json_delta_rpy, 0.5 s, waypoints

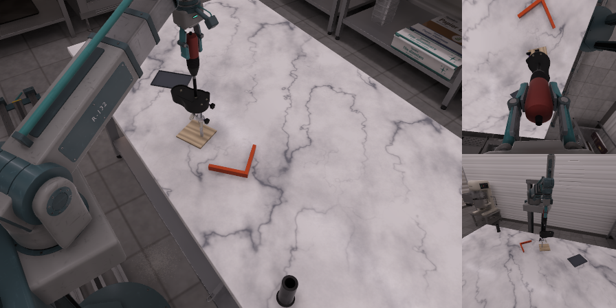R 561 270 358, -1 -1 -100, -98 -22 1, 37. Base. Camera 136 -548 972, 37 54 -76, 82 -57 0

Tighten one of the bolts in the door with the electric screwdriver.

{"arm": {"position": {"x": 0.1, "y": 0.0, "z": -3.1}, "grip": 0.00}, "base": {"forward": 0.0, "left": 0.1, "turn_left": 0.0}}
